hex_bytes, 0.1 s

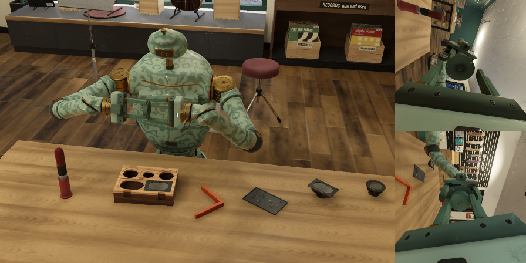R -190 738 1437, 99 0 -17, 4 -97 26, 43. L -166 737 1435, -98 0 17, -1 -100 -2, 78. Base. Camera 1089, 0 50 87, 100 -1 0

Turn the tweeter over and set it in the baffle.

800800800800800800B3A7F97F97FF800800800A77800800800
